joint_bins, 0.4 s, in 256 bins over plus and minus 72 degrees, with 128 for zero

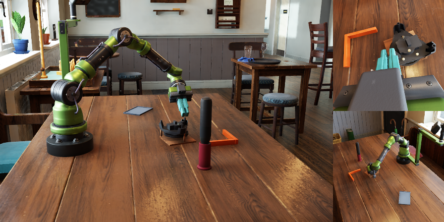R joints -38 49 -10 79 -68 97 104, 452 103 99, 8 -78 -62, -100 -8 -3, 6. Camera 201 -1313 489, 12 96 -26, 99 -12 0

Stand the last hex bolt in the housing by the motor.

127 129 127 128 127 129 128 10
